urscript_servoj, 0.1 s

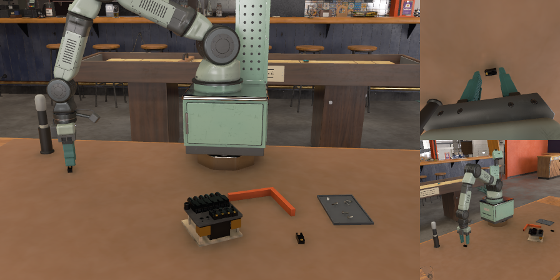R joints 70 56 -3 104 8 20 -11, 140 -478 39, 0 0 -100, 93 36 0, 40. Camera 1282 79 502, -94 -10 -32, -10 99 0
servoj([1.2230, 0.9764, -0.0582, 1.8160, 0.1418, 0.3574, -0.1887])
rq_move(145)

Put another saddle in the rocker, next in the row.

servoj([1.2255, 1.0109, -0.0525, 1.8129, 0.1445, 0.3241, -0.1909])
